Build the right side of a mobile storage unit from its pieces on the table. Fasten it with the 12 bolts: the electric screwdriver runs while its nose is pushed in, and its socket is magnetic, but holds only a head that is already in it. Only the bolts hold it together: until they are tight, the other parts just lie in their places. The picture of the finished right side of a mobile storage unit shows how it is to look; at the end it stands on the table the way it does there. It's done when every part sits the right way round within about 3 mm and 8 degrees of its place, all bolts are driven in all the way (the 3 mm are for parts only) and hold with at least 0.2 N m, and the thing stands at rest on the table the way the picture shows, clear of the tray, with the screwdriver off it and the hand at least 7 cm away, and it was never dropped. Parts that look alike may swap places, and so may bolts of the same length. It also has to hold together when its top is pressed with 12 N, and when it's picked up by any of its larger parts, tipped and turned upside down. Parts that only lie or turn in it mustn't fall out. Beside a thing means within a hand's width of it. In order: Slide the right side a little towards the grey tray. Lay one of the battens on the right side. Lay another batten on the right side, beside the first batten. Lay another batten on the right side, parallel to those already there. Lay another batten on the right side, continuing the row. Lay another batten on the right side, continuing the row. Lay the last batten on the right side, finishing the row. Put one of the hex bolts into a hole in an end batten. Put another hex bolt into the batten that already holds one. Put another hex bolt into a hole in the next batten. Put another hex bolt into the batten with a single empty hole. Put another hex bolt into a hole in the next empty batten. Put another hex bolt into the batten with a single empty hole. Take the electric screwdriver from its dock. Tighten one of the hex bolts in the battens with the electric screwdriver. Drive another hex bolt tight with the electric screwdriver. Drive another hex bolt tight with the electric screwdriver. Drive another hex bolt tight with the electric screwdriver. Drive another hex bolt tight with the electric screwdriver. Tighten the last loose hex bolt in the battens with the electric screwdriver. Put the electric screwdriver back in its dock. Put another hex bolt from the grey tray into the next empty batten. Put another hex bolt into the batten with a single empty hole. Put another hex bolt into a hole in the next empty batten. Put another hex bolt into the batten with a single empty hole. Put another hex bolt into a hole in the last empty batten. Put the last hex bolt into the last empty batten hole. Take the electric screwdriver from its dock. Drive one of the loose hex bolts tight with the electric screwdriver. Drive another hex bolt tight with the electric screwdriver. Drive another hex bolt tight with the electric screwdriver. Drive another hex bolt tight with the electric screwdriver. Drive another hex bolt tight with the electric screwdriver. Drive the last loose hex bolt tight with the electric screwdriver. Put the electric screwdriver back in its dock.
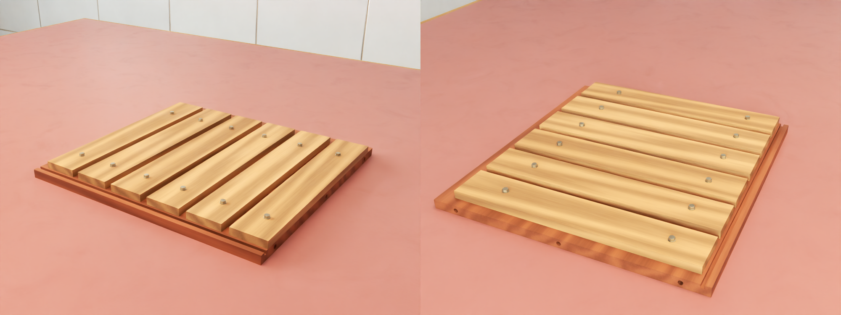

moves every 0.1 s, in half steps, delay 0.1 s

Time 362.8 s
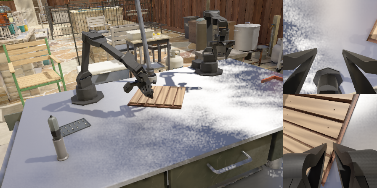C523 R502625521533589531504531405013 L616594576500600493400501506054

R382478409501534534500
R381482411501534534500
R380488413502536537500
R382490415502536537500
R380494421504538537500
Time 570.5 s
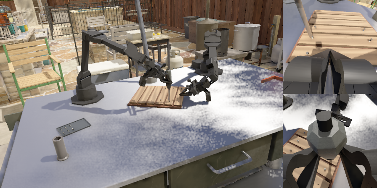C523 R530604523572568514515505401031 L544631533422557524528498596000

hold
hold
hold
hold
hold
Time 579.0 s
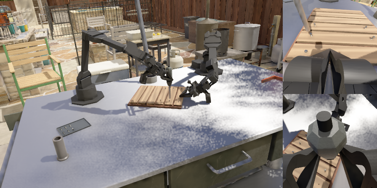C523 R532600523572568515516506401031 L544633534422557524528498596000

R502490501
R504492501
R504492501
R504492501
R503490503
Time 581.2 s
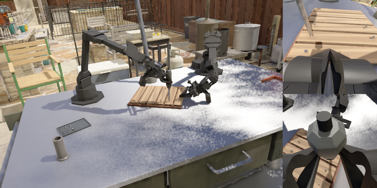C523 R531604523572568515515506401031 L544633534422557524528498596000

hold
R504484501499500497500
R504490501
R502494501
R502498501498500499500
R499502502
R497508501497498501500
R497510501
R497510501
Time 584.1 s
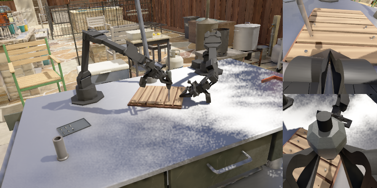C523 R531605523572568515515506401031 L544633534422557524528498596000

hold
R496514501
hold
hold
R496514501
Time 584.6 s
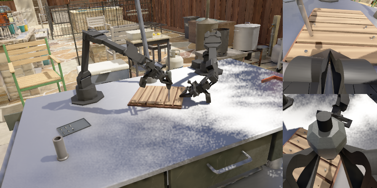C523 R531605523572568515515506401031 L544633534422557524528498596000

hold
hold
hold
R496514501
hold
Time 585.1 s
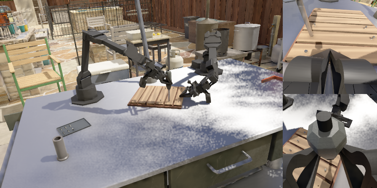C523 R531605523572568515515506401031 L544633534422557524528498596000

hold
R496516501
hold
hold
hold
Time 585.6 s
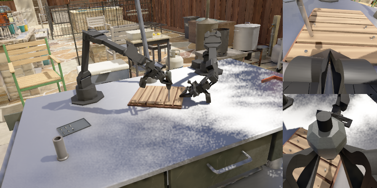C523 R531606523572568515515506401031 L544633534422557524528498596000

R496516501
hold
R496516501501500504500
hold
hold
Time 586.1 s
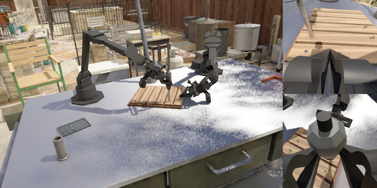C523 R531606523572568515515506401031 L544633534422557524528498596000

R496516501
hold
R496518501
hold
hold
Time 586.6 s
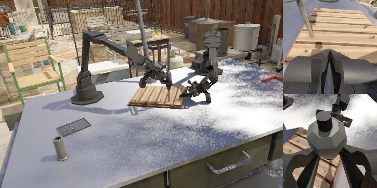C523 R531606523572568515515506401031 L544633534422557524528498596000

R495516502
hold
hold
hold
hold
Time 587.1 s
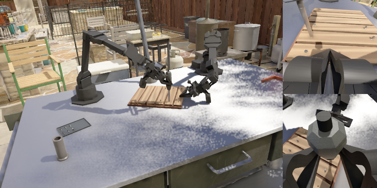C523 R531606523572568515515506401031 L544633534422557524528498596000

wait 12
L501506504
R495512502499498504500
R497508501
R500502500499500502500
R501496498500500500500
R503488499
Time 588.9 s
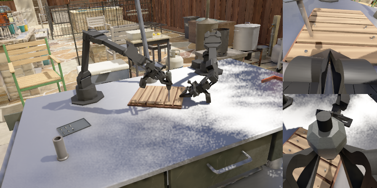C523 R531606523572568515515505401031 L544633534422557524528498596000

R505480498499500497500
R507474498499500496500
R507466498498500493500
R510458497497502490500
R511448498
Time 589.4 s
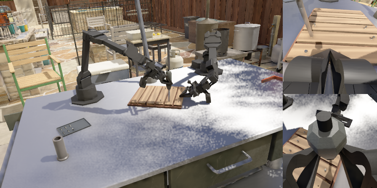C523 R531606523572568515515506401031 L544633534422557524528498596000

R511438498496502488500
R511428498
R510414497495500485500
R500406500
R486404503494500487500 L501502503
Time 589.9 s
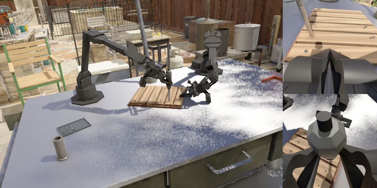C523 R531604523571568515515506401031 L544633534422557524528498596000

R467412509 L499494502
R448426515 L498482499496500499500
R441448515 L496470494496500501500
R448466509498502493500 L493458491493500502500
R465482502498504495500 L493452489490500503500
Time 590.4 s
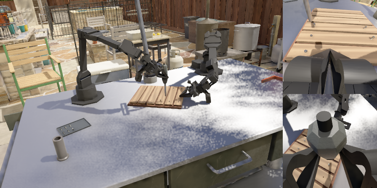C523 R525597526572567515516505401031 L544633534422557525528497596000

R480496497499504496500 L491448488
R491496495 L491446488
R498488495498502493500 L491444488
hold
hold
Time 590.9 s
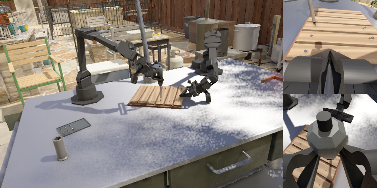C523 R520601527572568515515506401031 L544632534422557525528497596000

hold
hold
hold
L491450488
hold
hold
L491450488
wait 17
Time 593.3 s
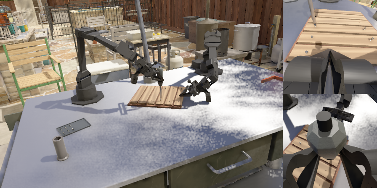C523 R520601527572568515515506401031 L544632534422557525528497596000

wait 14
R503474497
R503474499
R501474498
R498472499496502492500
hold
R499470497494502492500
R501470498
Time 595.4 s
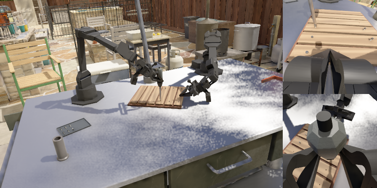C523 R519602527571568515514506401031 L544632533422557525528497596000

R501472498
R500472500
R502470501496500492500
hold
hold
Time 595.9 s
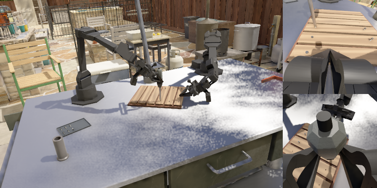C523 R519603527572568514514506401031 L544632533422557525528497596000

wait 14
R503474499
R503478499498500495500
R503480497
R508482496
R510482495497500497500
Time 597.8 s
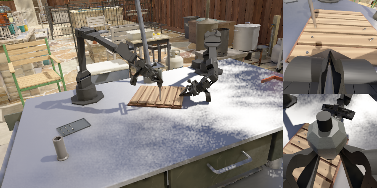C523 R519603527572568514514505401031 L544631533422558524528498596000

hold
R508482496
R504482499
R503482499
R500482500
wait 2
R500484500
R504486499
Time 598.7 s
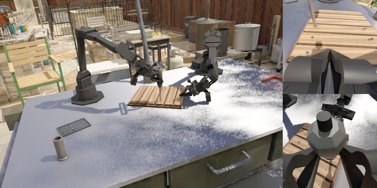C523 R519603527571568514514505401031 L544631533422558524528498596000

R505488498
R505488498497498497500
hold
hold
hold
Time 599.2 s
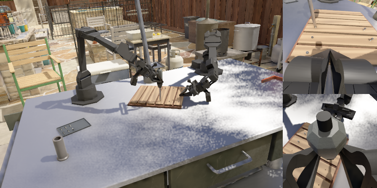C523 R519604527571569514515505401031 L544631533422558524528498596000

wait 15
R503488497497500497500
R503492499498500499500 L493456491
R500496500
R497500501
R496502501500500500500
R496504501
R496506501499500502500
